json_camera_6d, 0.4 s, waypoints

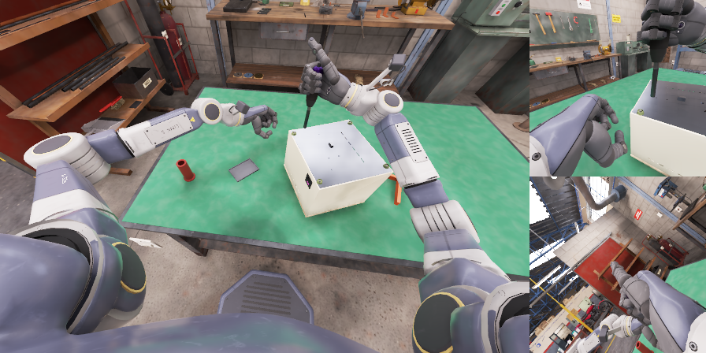R 77 -244 429, -94 17 -28, -28 -87 40, 0, tips 65 95 80, 22 34 63, 6 31 58, -11 27 52, -28 40 70. L 31 -158 620, 60 54 59, -47 84 -29, 6, tips 18 -32 106, 18 -62 108, 6 -43 74, -10 -40 66, -21 -39 59. Base. Camera 1383, 0 -58 -82
{"right": {"position": [0.077, -0.244, 0.429], "rotation": [0.177, -0.455, -0.873, -0.275, -0.874, 0.400], "gripper": 0.000, "thumb": [0.065, 0.095, 0.080], "index": [0.022, 0.034, 0.063], "middle": [0.006, 0.031, 0.058], "ring": [-0.011, 0.027, 0.052], "little": [-0.028, 0.040, 0.070]}, "left": {"position": [0.031, -0.158, 0.620], "rotation": [0.651, 0.098, -0.753, -0.465, 0.835, -0.294], "gripper": 0.006, "thumb": [0.018, -0.032, 0.106], "index": [0.018, -0.062, 0.108], "middle": [0.006, -0.043, 0.074], "ring": [-0.010, -0.040, 0.066], "little": [-0.021, -0.039, 0.059]}, "base": [0.000, 0.000, 0.000]}

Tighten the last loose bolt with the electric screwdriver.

{"right": {"position": [0.048, -0.240, 0.450], "rotation": [0.182, -0.470, -0.864, -0.356, -0.850, 0.387], "gripper": 0.000, "thumb": [0.065, 0.096, 0.079], "index": [0.022, 0.036, 0.061], "middle": [0.006, 0.033, 0.058], "ring": [-0.011, 0.029, 0.051], "little": [-0.028, 0.041, 0.068]}, "left": {"position": [0.030, -0.157, 0.620], "rotation": [0.651, 0.098, -0.753, -0.465, 0.835, -0.293], "gripper": 0.006, "thumb": [0.017, -0.032, 0.107], "index": [0.017, -0.062, 0.108], "middle": [0.006, -0.043, 0.074], "ring": [-0.010, -0.040, 0.066], "little": [-0.021, -0.039, 0.059]}, "base": [0.000, 0.000, 0.000]}
